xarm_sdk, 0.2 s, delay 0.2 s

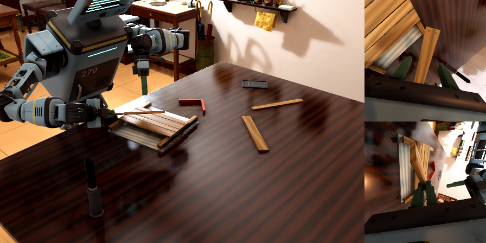R 483 -219 177, -20 87 -45, -39 36 85, 7. L 531 -64 239, 38 -32 -87, 66 -55 50, 63. Base. Camera 1610 -1023 920, -58 64 -50, 74 67 0
right.set_servo_cartesian([483.4, -219.0, 177.5, 118.0, 15.5, -159.1])
right.set_gripper_position(57)
left.set_servo_cartesian([531.4, -64.4, 238.9, 149.9, 0.1, 50.1])
left.set_gripper_position(488)
base.move(0.0, 0.0, 0.0)

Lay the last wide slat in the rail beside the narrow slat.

right.set_servo_cartesian([477.4, -217.5, 179.0, 116.4, 15.3, -158.5])
right.set_gripper_position(38)
left.set_servo_cartesian([531.4, -64.6, 238.6, 149.9, 0.1, 50.1])
